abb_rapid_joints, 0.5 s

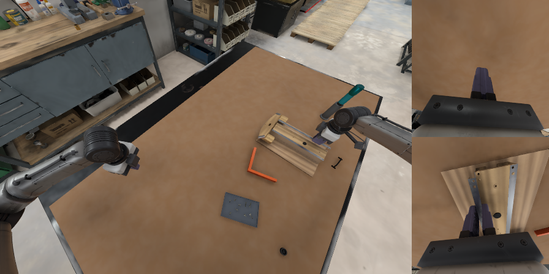R joints 90 63 -112 74 97 -69 -40, 543 -534 80, 0 0 -100, -76 64 0, 10. L joints 53 59 -55 130 78 -103 -37, 389 269 160, 0 -1 -100, 98 -20 0, 0. Torso joints 282. Base. Head 0 60. Camera 227 0 655, 50 0 -87, 0 -100 0
T_ROB_R: MoveAbsJ [90.2,62.8,-112.5,73.6,97.1,-68.9,-40.3], vmax, fine, tool0;
T_ROB_R: g_MoveTo 10.1;
T_ROB_L: MoveAbsJ [53.2,59.0,-55.1,130.0,77.8,-102.9,-37.3], vmax, fine, tool0;
T_ROB_L: g_MoveTo 0.0;
Set_torso [282.2];
Set_base [0.0,0.0,0.0];
Set_head [0.0,60.0];

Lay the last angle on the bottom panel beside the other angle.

T_ROB_R: MoveAbsJ [92.0,62.9,-116.2,74.4,98.2,-67.0,-40.0], vmax, fine, tool0;
T_ROB_R: g_MoveTo 7.5;
T_ROB_L: MoveAbsJ [53.8,59.0,-54.7,130.2,78.6,-103.5,-37.0], vmax, fine, tool0;
T_ROB_L: g_MoveTo 0.3;
Set_torso [276.6];
Set_base [0.1,0.1,0.0];
Set_head [0.1,60.0];
